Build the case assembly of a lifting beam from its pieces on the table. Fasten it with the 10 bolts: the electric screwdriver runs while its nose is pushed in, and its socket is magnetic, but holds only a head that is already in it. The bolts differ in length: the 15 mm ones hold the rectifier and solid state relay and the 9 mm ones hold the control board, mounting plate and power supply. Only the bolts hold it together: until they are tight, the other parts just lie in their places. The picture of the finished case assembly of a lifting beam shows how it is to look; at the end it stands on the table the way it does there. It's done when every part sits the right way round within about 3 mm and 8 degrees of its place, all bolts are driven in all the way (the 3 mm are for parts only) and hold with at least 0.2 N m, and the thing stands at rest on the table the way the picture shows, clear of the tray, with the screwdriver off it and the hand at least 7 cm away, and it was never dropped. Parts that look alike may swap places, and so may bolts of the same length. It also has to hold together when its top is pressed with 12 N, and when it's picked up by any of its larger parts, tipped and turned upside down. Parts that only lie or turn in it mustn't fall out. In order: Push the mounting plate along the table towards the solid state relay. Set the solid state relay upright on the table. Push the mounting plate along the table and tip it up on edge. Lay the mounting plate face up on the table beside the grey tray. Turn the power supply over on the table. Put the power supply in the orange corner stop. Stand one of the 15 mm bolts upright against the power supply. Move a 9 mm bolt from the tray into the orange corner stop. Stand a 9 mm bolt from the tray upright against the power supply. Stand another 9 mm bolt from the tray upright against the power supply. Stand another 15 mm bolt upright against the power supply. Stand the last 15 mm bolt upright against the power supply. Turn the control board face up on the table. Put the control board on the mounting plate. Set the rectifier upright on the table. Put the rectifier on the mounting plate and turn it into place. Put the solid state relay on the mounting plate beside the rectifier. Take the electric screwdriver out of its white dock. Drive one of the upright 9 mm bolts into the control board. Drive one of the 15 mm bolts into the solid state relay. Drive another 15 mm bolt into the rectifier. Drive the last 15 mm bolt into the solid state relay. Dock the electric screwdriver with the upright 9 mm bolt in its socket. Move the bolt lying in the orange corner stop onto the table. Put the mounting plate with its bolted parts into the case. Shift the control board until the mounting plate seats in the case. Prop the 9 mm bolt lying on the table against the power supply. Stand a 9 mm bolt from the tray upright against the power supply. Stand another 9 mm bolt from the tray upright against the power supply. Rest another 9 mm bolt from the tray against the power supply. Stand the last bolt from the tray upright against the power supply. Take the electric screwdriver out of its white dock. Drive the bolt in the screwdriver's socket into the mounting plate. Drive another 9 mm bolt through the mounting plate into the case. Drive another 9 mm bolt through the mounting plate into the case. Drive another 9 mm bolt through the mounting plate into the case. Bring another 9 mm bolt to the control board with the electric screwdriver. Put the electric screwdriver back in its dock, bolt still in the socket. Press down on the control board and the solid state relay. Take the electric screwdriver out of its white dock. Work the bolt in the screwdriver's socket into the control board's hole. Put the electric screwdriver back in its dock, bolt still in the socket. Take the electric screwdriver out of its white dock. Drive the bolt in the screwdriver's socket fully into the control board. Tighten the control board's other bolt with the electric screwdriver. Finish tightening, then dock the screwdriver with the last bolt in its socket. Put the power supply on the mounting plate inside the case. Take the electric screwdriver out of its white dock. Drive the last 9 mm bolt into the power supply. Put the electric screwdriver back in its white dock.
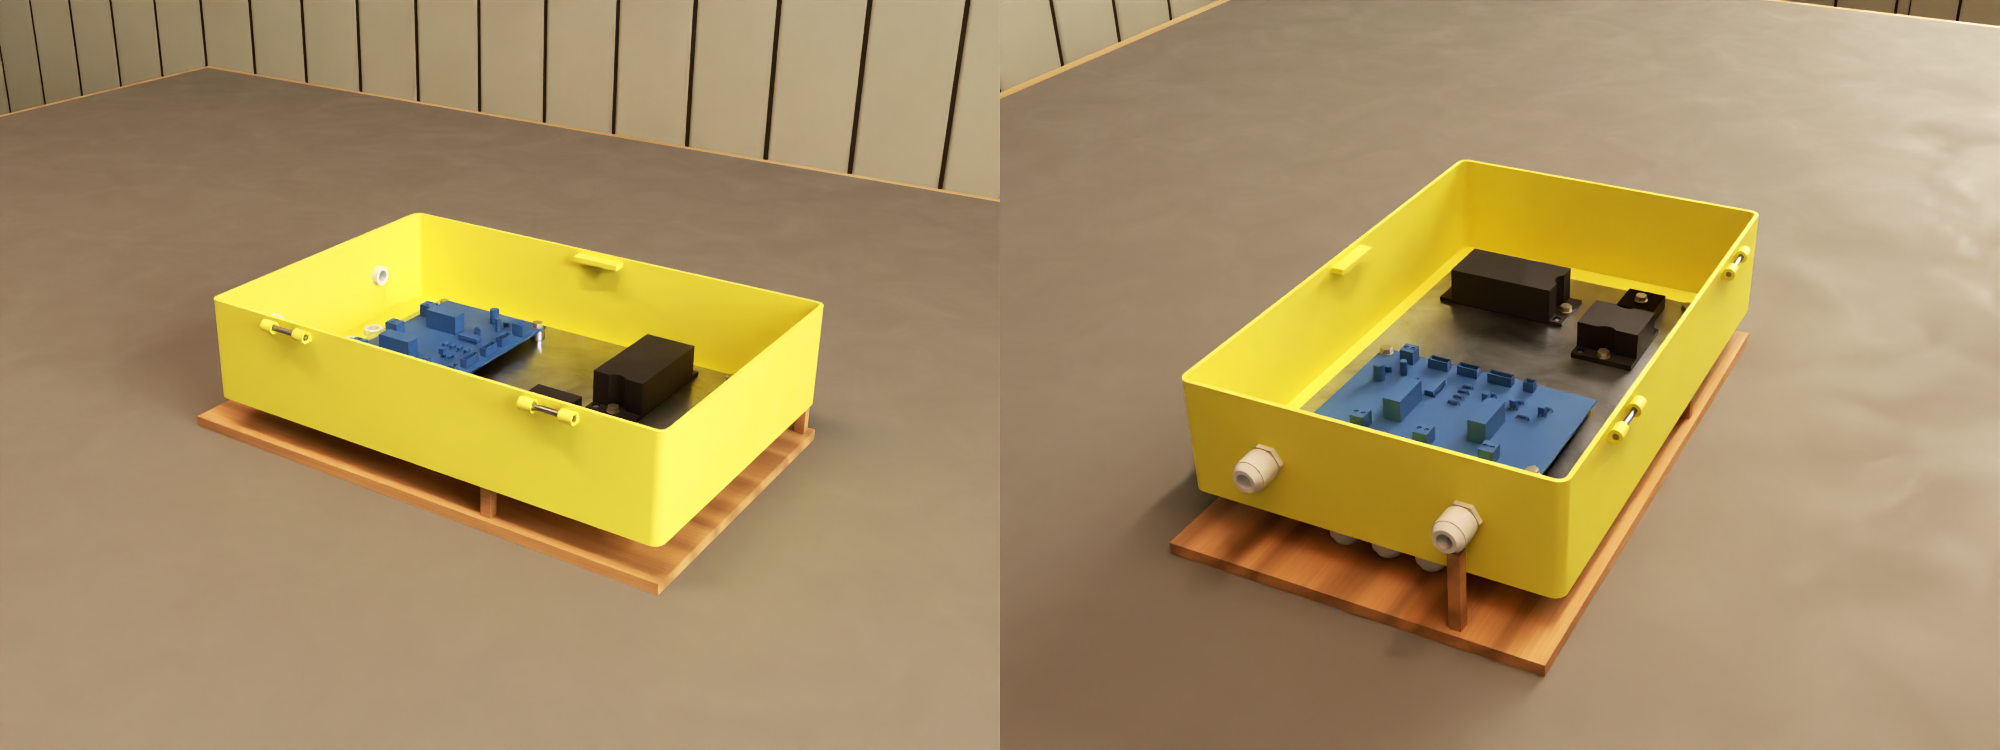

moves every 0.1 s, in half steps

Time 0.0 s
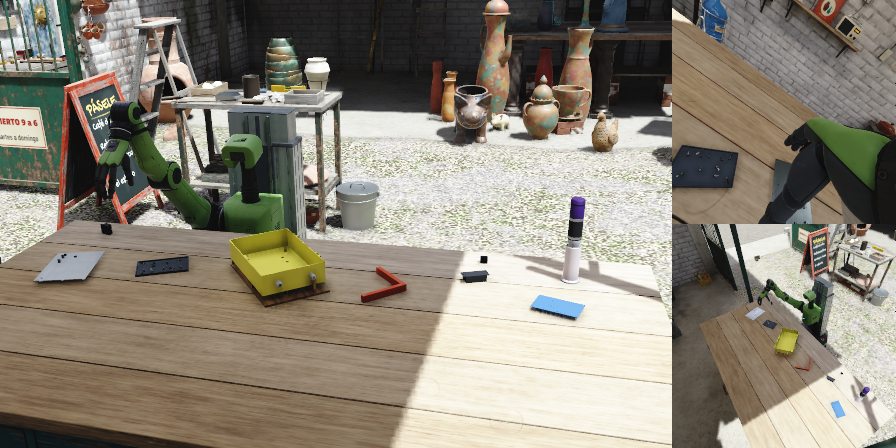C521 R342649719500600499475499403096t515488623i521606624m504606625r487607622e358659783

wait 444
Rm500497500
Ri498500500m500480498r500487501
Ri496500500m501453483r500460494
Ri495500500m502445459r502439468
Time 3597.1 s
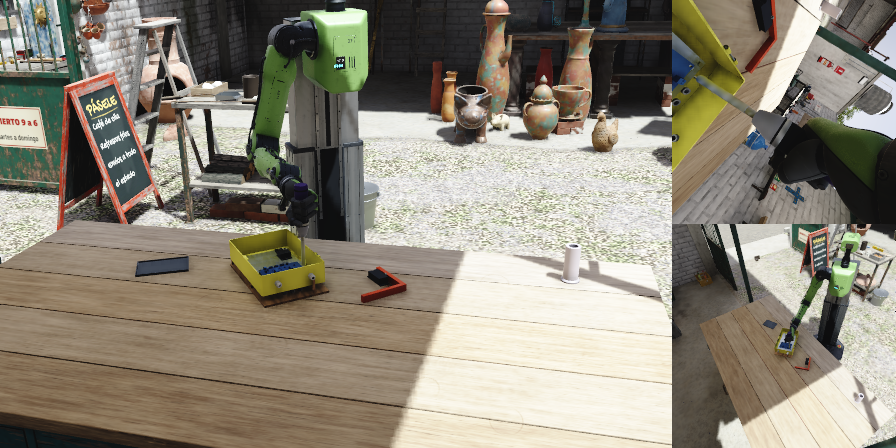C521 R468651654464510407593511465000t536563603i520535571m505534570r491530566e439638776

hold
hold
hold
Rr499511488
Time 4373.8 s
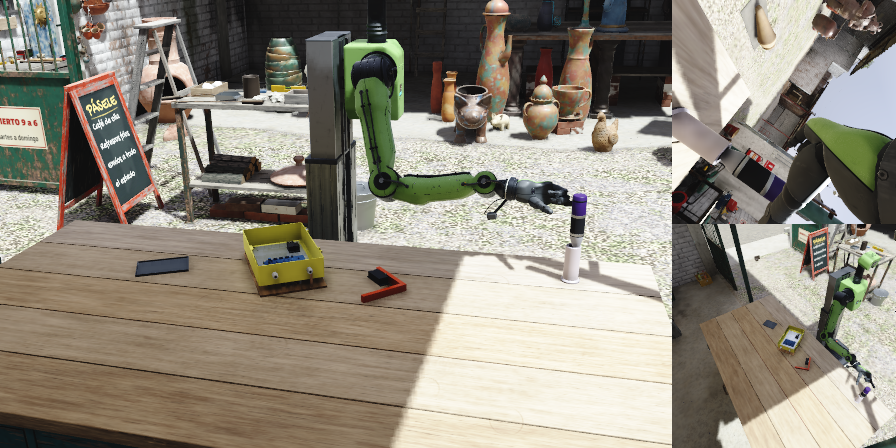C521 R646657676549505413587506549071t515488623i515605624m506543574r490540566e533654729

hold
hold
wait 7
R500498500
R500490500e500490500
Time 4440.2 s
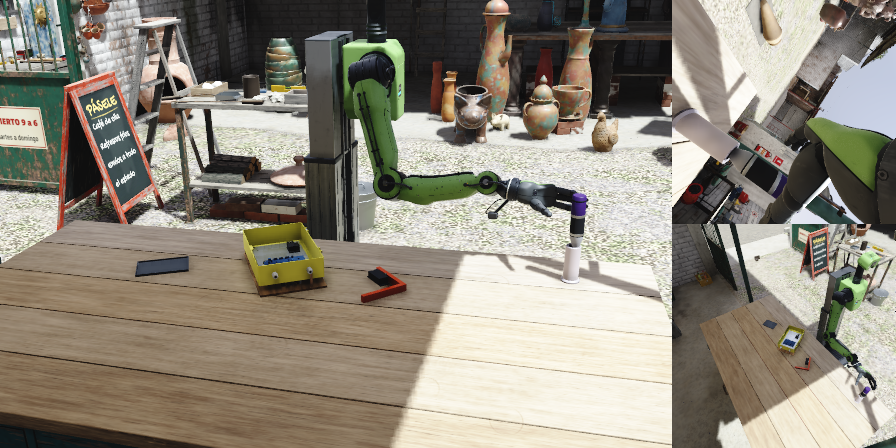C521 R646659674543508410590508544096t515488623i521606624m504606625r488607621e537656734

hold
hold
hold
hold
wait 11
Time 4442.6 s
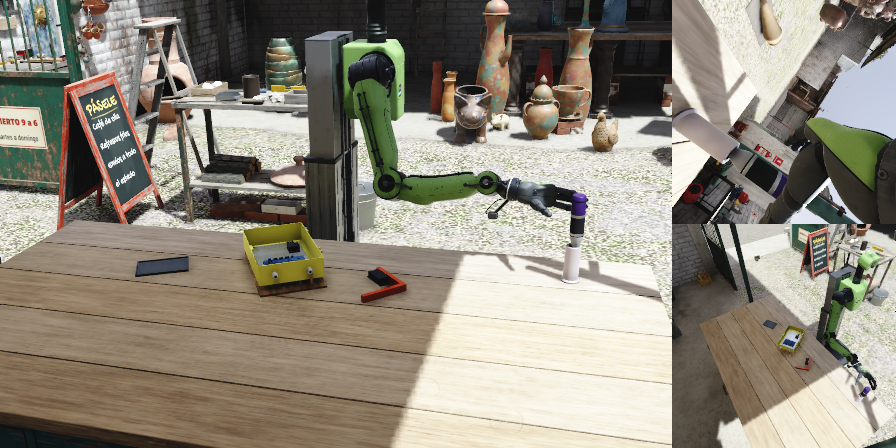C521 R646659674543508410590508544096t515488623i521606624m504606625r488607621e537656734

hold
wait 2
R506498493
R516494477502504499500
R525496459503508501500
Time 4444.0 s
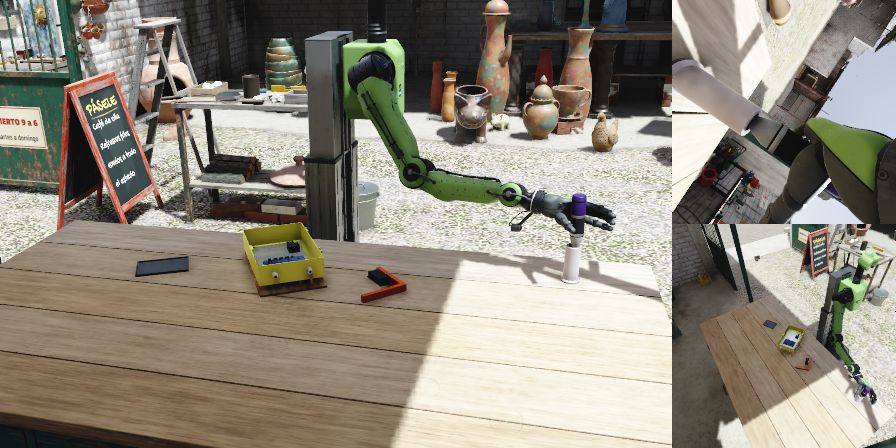C521 R656662653533509406594508534096t515488623i521606624m504606625r488607621e556646728

R503504488501502502500
R502502490
hold
R500500500500500500500
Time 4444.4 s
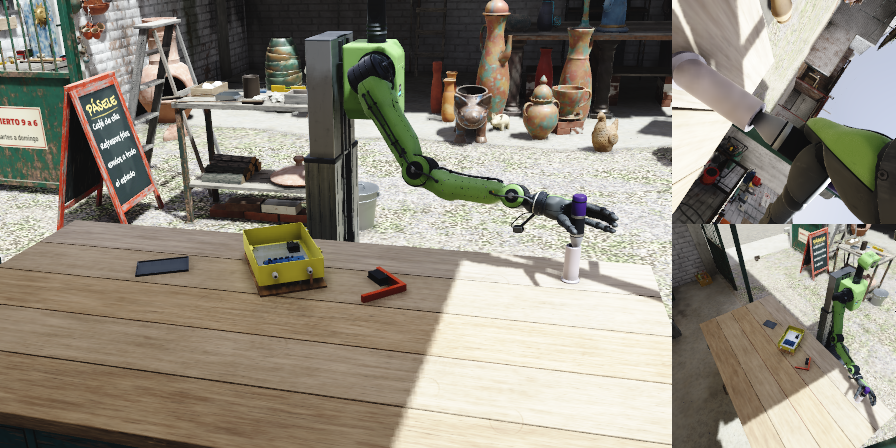C521 R656663651532509406594508533096t515488623i521606624m504606625r488607621e557645728

R500500500
hold
hold
Rt501502501i500493502m500499500
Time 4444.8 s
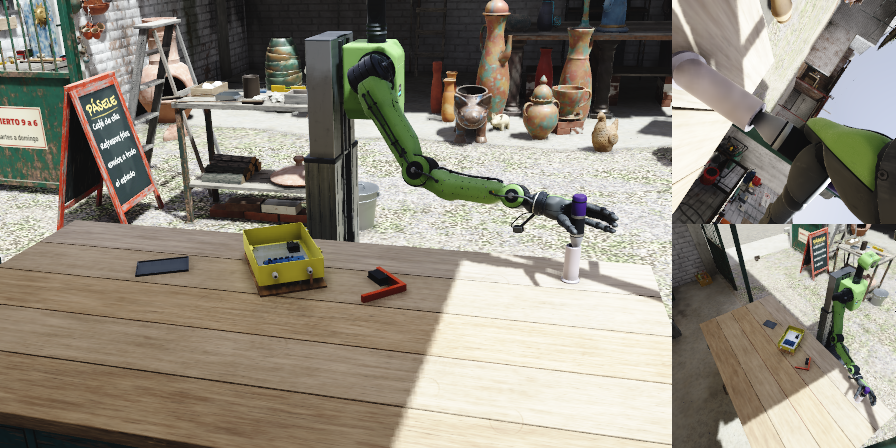C521 R656663651532510406594508533096t515488623i521606624m504606625r488607621e557645728

Rt507518504i500469501m500479499r500491502
Rt513541501i499438479m501446481r501456495
Rt514561489i499443448m501439454r502435469
Rt511553480i498472442m501460444r502444444
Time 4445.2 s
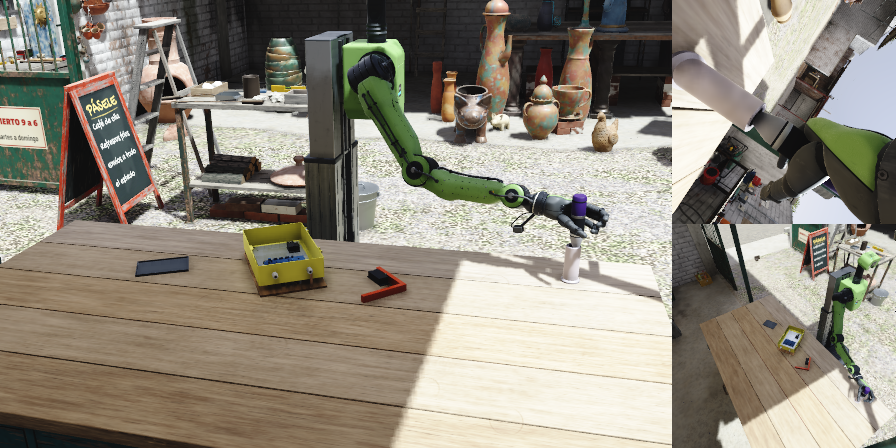C521 R656663651532510406594508533005t527528626i520543602m505553605r488561615e557645728

Rt507532480i500499463m500486463r502476445
Rt504515488i501505485m500498486
Rt501509490i501505486m500500490
Rt501509490i501507487m500501489r500503486
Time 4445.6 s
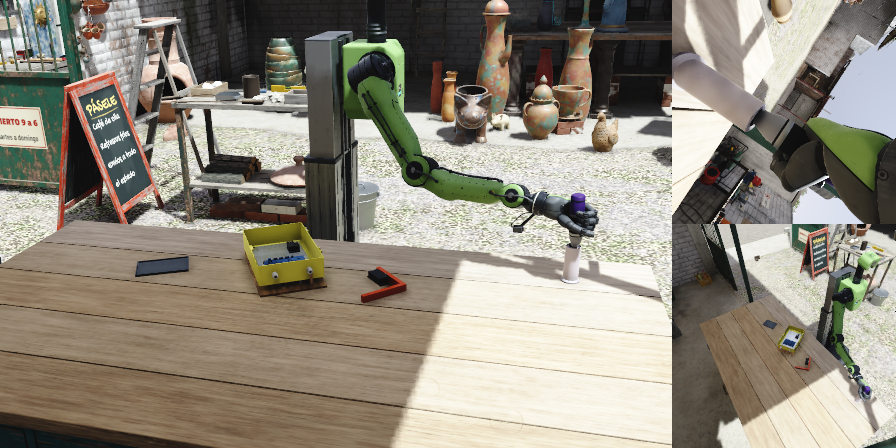C521 R656663651532510406594508533000t534558607i520537575m505538576r490534572e557645728

Rt500510492i501507485m500501488r500504485
R502498499t501507494i501509485m500502487r500505484
R501492497t501507495i501509484m500503486r500506483
R501482497t501508495i501510484m500504485r500507482
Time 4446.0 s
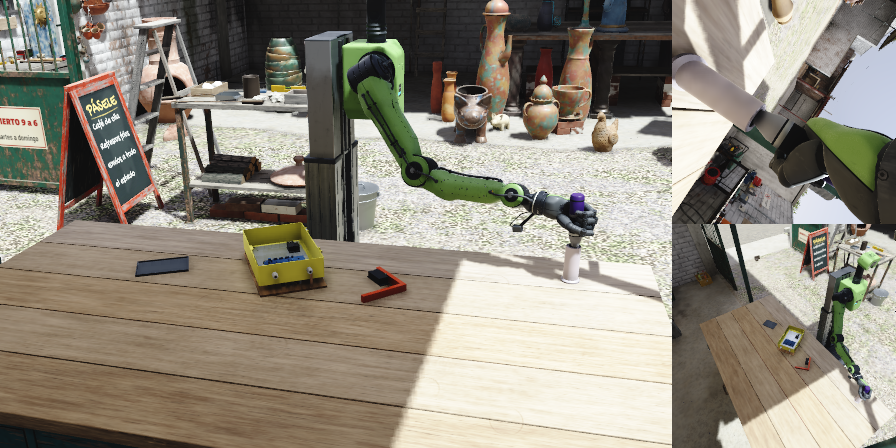C521 R656663651532510406594509533000t534561602i520537574m505537574r490534570e557645728

R501466497t500509495m500504485r499509484
R501448497498502496500t500509495i501510483m500505484r499509481
R499432498t500510495m500506483r499509482
R499420498499504498500r500509481
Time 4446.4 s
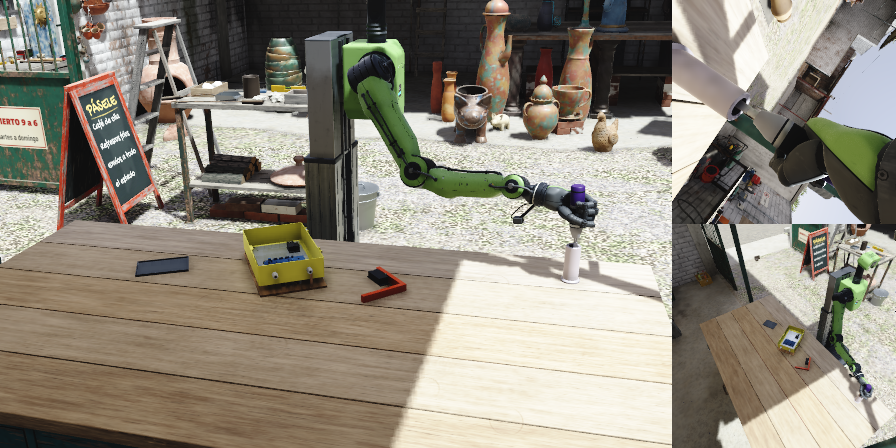C521 R656655651531509405594509532000t535562602i520536574m505537574r490533570e556645727

R499414498499504498500t499511494m501505482
R499414498498504496500i501510483r500509480
R498418496500504496500t499512493i501510482
R497428499501504497500
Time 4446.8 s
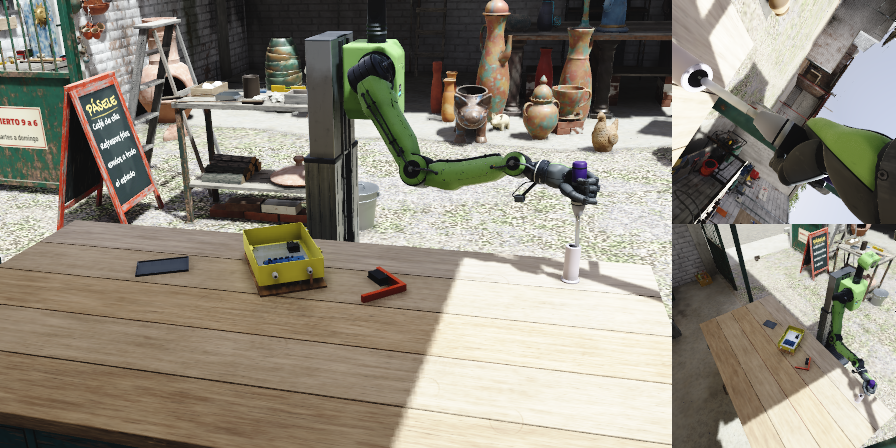C521 R655639651529508405595509530000t535562603i520536574m506537573r491533569e556643724

R494448507t499513492m500505482r499509480
R493468523r499509479
R489480538500498500500i502510482m500505481
R488488541500496500500t498512492i502510481
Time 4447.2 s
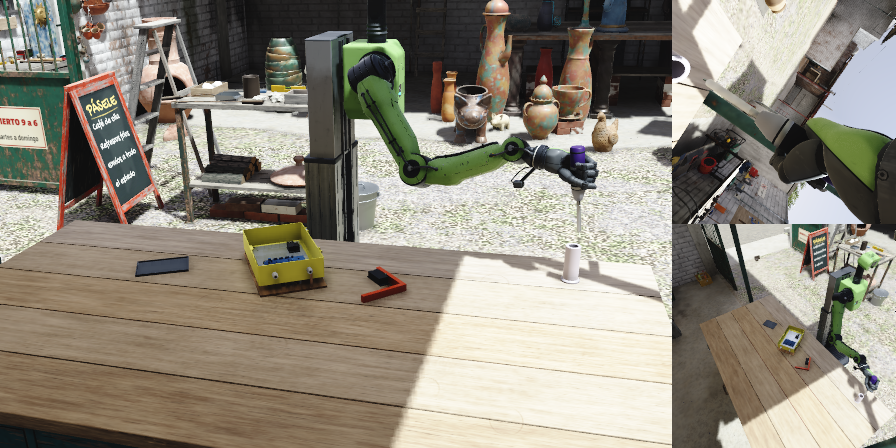C521 R654631655529508405595509530000t535564602i520536573m505536573r491532568e554643724

R493496528m500506481r499510479
R498498510t497512492i501510481m500506480
R501498502502500499500
Rm500506480r500510479
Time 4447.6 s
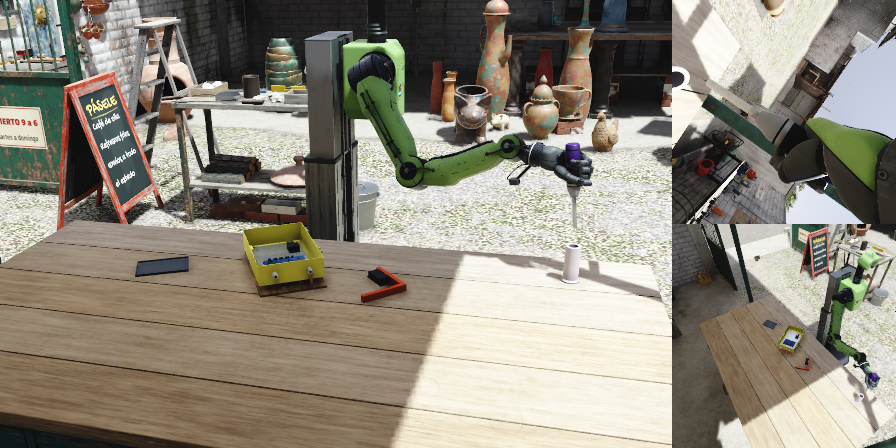C521 R653631658530508405595508531000t535564602i520536573m505535572r491531568e553645724

R500498504i501509481
R500498504503500501500
R500500504i502509480
Rr499511478
hold
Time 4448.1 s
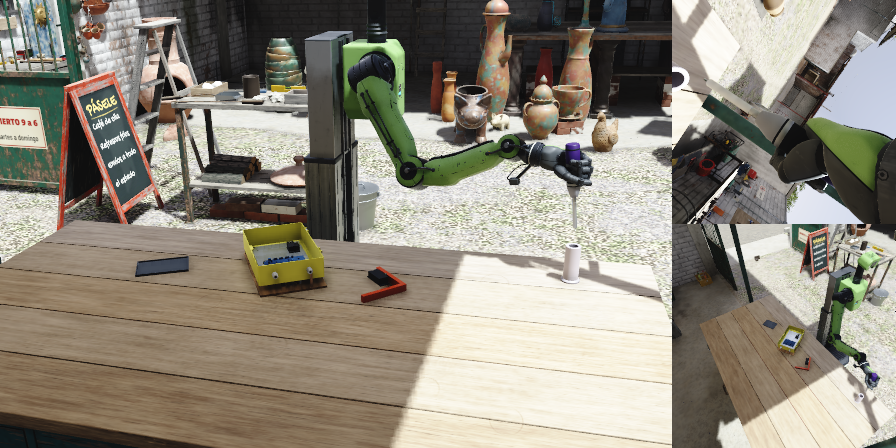C521 R653631658530508405595508531000t535564602i520535573m505535572r491531568e553645724

hold
hold
Rt497511492m500506480
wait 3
Rt497511493i501509480
hold
Rt496511494
Ri501509479
hold
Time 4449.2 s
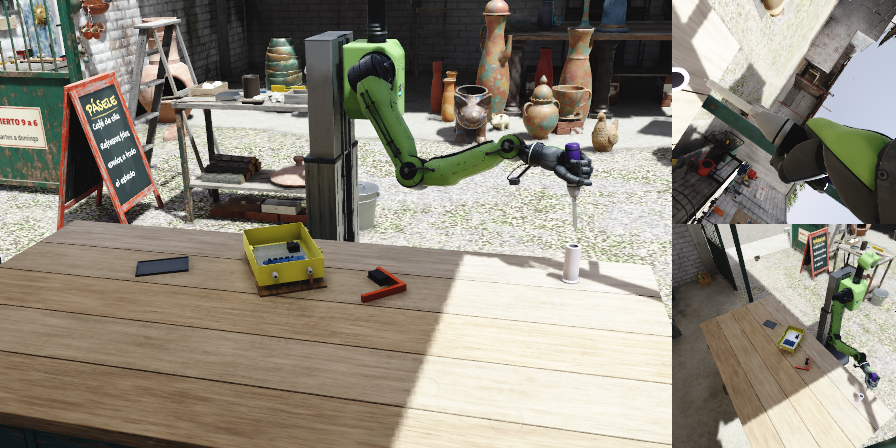C521 R653631658530508405595508531000t534564603i519535573m505535572r491530567e553645724

hold
Rt497511492m501506479
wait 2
Ri502509479
hold
Rt498511493
Rr500511479
hold
